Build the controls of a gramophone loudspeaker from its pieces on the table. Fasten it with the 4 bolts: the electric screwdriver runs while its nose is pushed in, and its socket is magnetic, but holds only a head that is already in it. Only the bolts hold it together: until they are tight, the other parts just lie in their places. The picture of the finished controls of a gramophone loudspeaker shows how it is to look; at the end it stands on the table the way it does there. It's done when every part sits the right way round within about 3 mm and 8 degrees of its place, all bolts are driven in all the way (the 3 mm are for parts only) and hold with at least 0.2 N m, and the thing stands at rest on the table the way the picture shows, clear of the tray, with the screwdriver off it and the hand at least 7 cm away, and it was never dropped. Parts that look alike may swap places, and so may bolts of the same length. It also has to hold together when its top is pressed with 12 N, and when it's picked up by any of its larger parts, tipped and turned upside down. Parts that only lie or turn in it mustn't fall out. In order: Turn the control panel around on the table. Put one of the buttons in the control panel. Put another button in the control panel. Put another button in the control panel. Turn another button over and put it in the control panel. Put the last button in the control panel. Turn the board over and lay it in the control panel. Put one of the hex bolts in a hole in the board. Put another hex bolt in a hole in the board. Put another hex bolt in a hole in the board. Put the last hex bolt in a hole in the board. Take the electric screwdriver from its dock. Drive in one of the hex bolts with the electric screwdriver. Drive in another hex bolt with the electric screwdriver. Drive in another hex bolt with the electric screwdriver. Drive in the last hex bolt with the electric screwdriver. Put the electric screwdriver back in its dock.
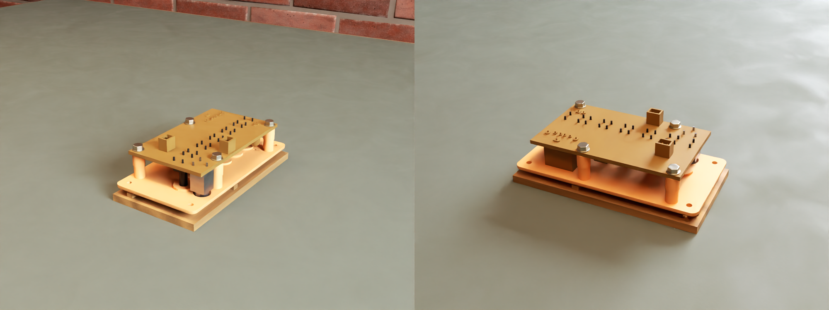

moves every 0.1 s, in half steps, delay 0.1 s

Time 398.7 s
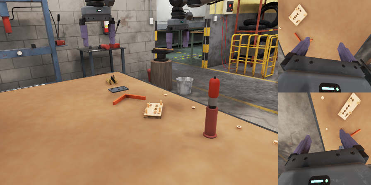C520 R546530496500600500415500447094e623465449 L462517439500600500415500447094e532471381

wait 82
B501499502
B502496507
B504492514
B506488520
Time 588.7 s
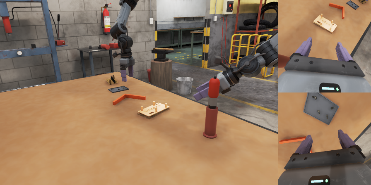C520 R476580547500600506544495590086e484463603 L558573444424557532539500592080e638472387

R446498584502530501500
R448498586503530502500
R446500584502530504500
R446500584501530503500
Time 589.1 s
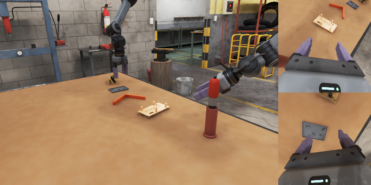C520 R465580566500600507564494577086e487457610 L558573444424557532539500592080e638472387

R449500584502530501500
R452500583503530502500
R452500583502530504500
R449500584502530504500
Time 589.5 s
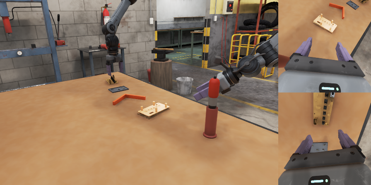C520 R453580585501600509580494560086e488454613 L558573444424557532539500592080e638472387

R448502583503530502500
R452510572503526502500
R465520549501520503500
R480526527501512503500
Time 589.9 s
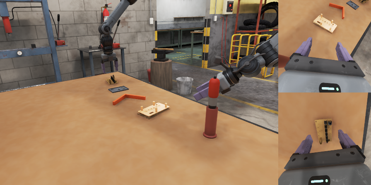C520 R442581602501599510591495541086e488456611 L558573444424557532539500592080e638472387

R491526511
R497520501
R500510500500500500500
R500502500
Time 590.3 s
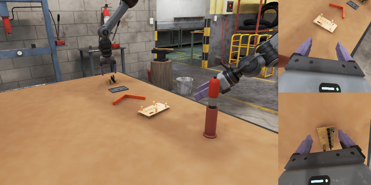C520 R440586604501599510592496538086e487460609 L558573444424557532539500592080e638472387

hold
hold
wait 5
R502506501
R503514502501502498500
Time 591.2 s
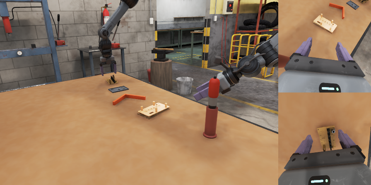C520 R440586604500599510592496538086e487460608 L558573444424557532539500592080e638472387

R507528504
R507538504501502498500
R507540504
R502534504
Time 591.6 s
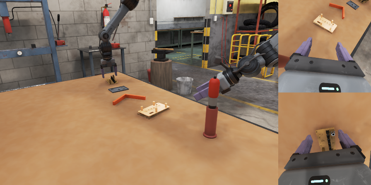C520 R442593605502599511593494537086e487466603 L558573444424557532539500592080e638472387

R502522504
R501512503
hold
R500502500
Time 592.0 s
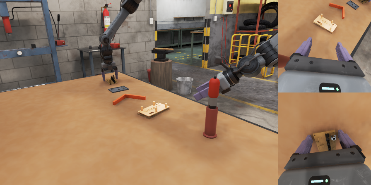C520 R442598606502599511593494536086e487469601 L558573444424557532539500592080e638472387

R500500500500500500460
R500500500500500500460
R500500500500500500460
R500500500500500500460
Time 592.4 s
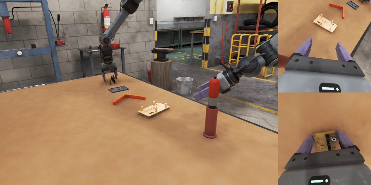C520 R442598606502599511593494537068e487469601 L558573444424557532539500592080e638472387

R500500500500500500490
R500500500500500500490
R500500500500500500490
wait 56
R500498500
R500486500
R498468499
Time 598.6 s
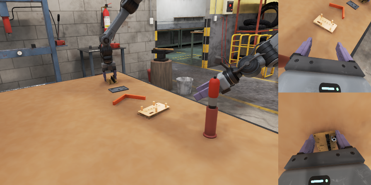C520 R442597605502599511593494537068e487468602 L558573444424557532539500592080e638472387

R499446502
R501434496500504500500e498442542
R508434484500512500500
R518440466499520502500
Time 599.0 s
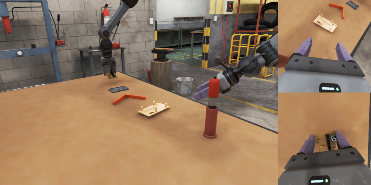C520 R442583604502599511594495532068e487457611 L558573444424557532539500592080e638472387

R533450447501532503500
R541458431501544503500
R547464418499550504500
R549464415499552504500
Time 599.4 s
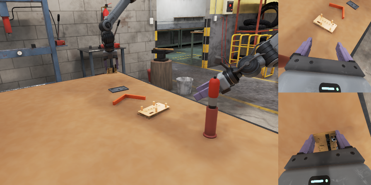C520 R451573589502599511600498502068e489450616 L558573444424557532539500592080e638472387

R550464413497552501500
R547464414494550498500
R547464414491550496500
R549466412490550493500 L500498500
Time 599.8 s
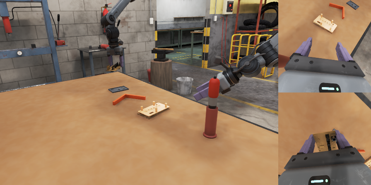C520 R462565570505600505593497463068e489450616 L558573444424557532539500592080e638472387

R550464411487548491500
R550462411484544487500 L498498499503498499500
R551462412481542482500e495496497 L497498501
R551462409477540480500 L497498501
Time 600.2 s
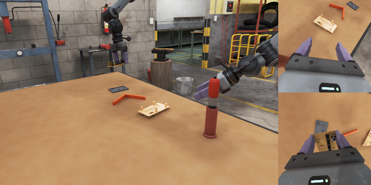C520 R474556550514599490574483435068e489450615 L557573444424557532538499592080e638472387

R551462409475534476500 L497496501
R552462407470528473500 L497496501503498499500
R552462410467522473500 L494494501504496498500
R552460410464518471500 L490488501508494496506
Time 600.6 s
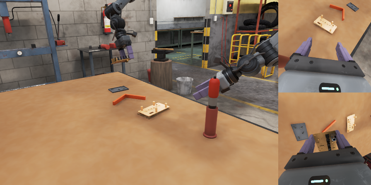C520 R485548530527590466552456427068e489451615 L557572444424557532537497593080e638472386

R552458407459512471500 L480474501519486493500
R550456406454506472500 L467456502532480488500
R552454407452504471500 L455440506543476483500
R549454405449504471500 L447430508554476480500
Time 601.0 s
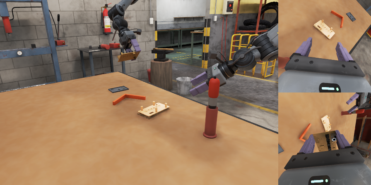C520 R497538509543566438534425444068e491456614 L550562445425556534522472594086e638468384

R549452405449502471500e508544481 L446426510562482479500
R552450407448502470500 L449424512568490480500
R551450409448504473500 L449426512570498482500
R547454414453504473500 L451428513570504482500
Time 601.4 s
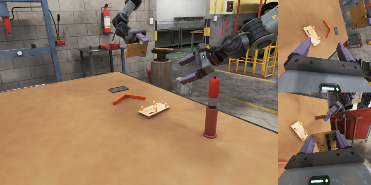C520 R509527488552527419514404477068e493468609 L538546447429545554506428569086e635463379

R545462422461502479500 L452424511569510483500
R543472428469502485500 L452422511567514487500e461508491
R538484439482502491500 L453422512564518490500
R531492449493500496500e503530463 L457428510558518493500
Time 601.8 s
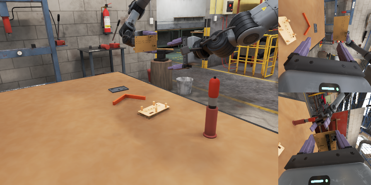C520 R519520472553500415501400500068e498482599 L528528450440518578502403524086e627465378

R522498464 L467446507544514495500
R513500477 L478464504530510498500
R508500491 L491484503
L499496502503502499500
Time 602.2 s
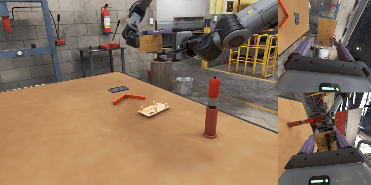C520 R522520467553500415500400500068e498485595 L522520451446500584500400500086e622469379

hold
hold
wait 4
R501500498
hold
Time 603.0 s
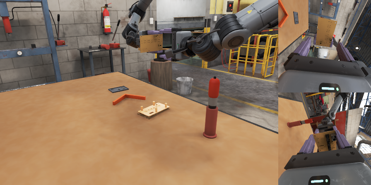C520 R522520466553500415500400500068e498485595 L522520451447500585500400500086e622468379

L497500501
L492500509502500501500
L485500519
L478502529502502501500
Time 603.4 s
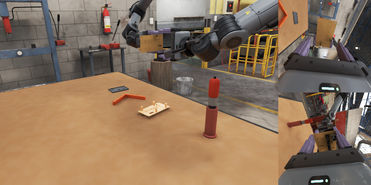C520 R522520466553500415500400500068e498485595 L521520453447499585500400499086e620470380

L474502536
L473500537
L478498533
L485498526
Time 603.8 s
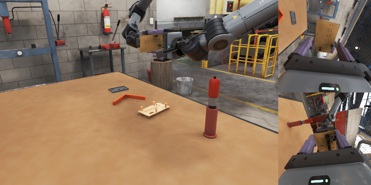C520 R522520466553500415500400500068e498485595 L515520461447499585501400499086e615475382

L490500519
L492500512
L497500505
hold
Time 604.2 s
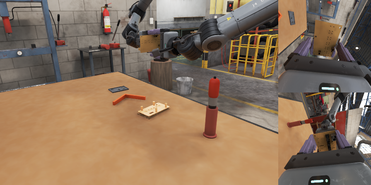C520 R522520466553500415500400500068e498485595 L513520464447499585501400499086e613476383

hold
L500500500500500500460
L500500500500500500460
L500500500500500500460
hold
L500500500500500500460
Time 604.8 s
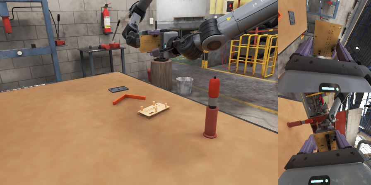C520 R522520466553500415500400500068e498485595 L513520464447499585501400499068e613476383

L500500500500500500490
L500500500500500500490
L500500500500500500490
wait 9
R500500500500500500518
hold
hold
hold
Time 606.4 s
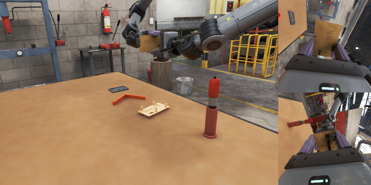C520 R522520466553500415500400500078e498485595 L514520464447499585501400499067e613476383

hold
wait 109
R497500505
R490500515
R479500532
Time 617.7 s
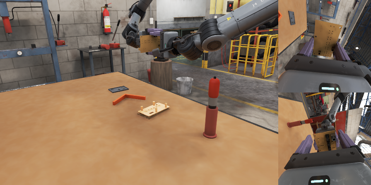C520 R522520467553500415500400501086e497484596 L514520464447499585501400499067e613476383

R469498551
R460500564502500501500
R452506572503500502500
R450518572510500507460 L500504500498500499500
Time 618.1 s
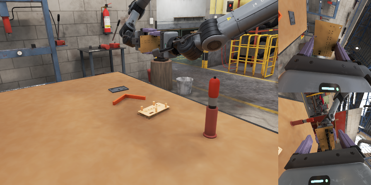C520 R514520479553501415501400499086e496476605 L514520464447499585501400499067e613476383

R449536569520500513460 L499510502493500496500
R446550563528500519460 L499522504487500491500
R446560560536500522460 L503536507478500483500
R443566561541500525460 L506552509469500475500
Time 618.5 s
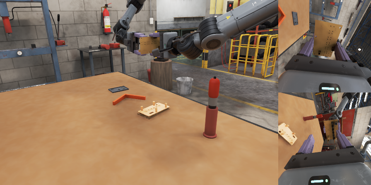C520 R502529494551522417512402482059e493466611 L514524465447508585495400506067e612475382

R443568561543500526463 L506566509459500468500
R443568561543498526500 L506574509452498464500
R442570562542498528500 L509576508449496461500
R441568564542500528500e483482493 L511578509449496461500
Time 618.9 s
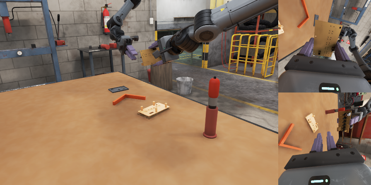C520 R489544508544556430531417453014e490461611 L515539467454547575470412537067e605474381

R441564567543500526500 L512580508447496460500
R439562567543500526500 L513578506446494459500e406514526
R440564566543500526500 L512576503446492462500
R442564565543500526500 L511572502447494465500
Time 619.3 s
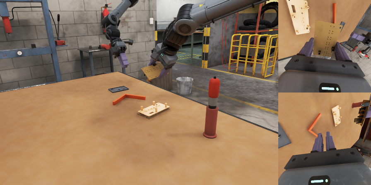C520 R476559523529583453545444430014e487459608 L518556469471584547446446564067e587477387

R441562567543500526500 L512570503447494465500
R440560566542500528500 L511566502449492469500
R440560566542500528500 L509560501457494474500
R450552558536500522500 L509548501470496480500
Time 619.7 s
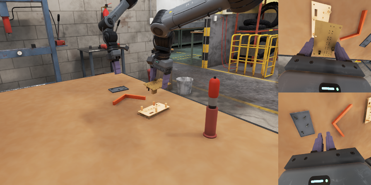C520 R462573538511598482553479418014e484463603 L520572469493599510434487574067e565483405

R463536541525500517500 L504532501485498490500
R477522523517500511500 L503518499495498497500
R492510509 L503508499
L500502500
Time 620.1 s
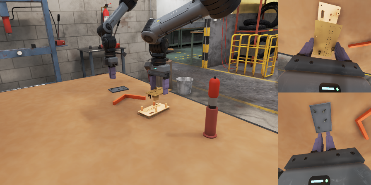C520 R455580546500600499554499416014e484466599 L521578469500600500432500574067e561484411

R500500500
hold
hold
hold
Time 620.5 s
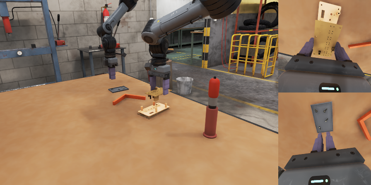C520 R455580546500600499554499416014e484466599 L521578469500600500432500574067e561484411

hold
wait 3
L497502498
L493506493
L486510488
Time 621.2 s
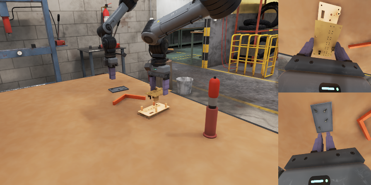C520 R455580546500600499554499416014e484466599 L520579468500600500432500574067e561484411

L479518481
L476522479
L481524482
L489524488
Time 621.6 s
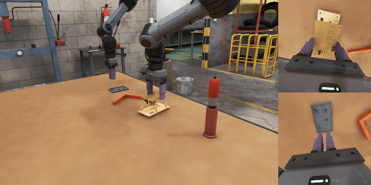C520 R455580546500600499554499416014e484466599 L516584464500600500432500574067e560484412

L496526495
L498524499
L500520500
L500516500
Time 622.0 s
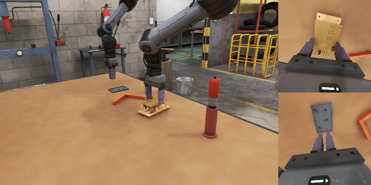C520 R455580546500600499554499416014e484466599 L515589463500600500432500574067e560485414

L502512501
L500508500
L500506500
L499502502
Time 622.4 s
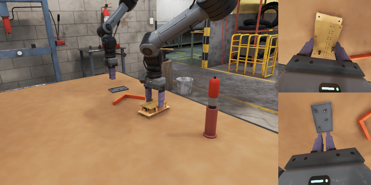C520 R455580546500600499554499416014e484466599 L515591463500600500432500574067e560486415

L498502503
hold
L497504501
L497502498501498503500
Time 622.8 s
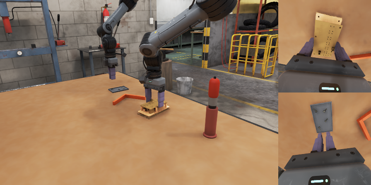C520 R455580546500600499554499416014e484466599 L515591463500600500432500574067e560486415

L498502496
L501502496499498502500
L502502494
L502502497
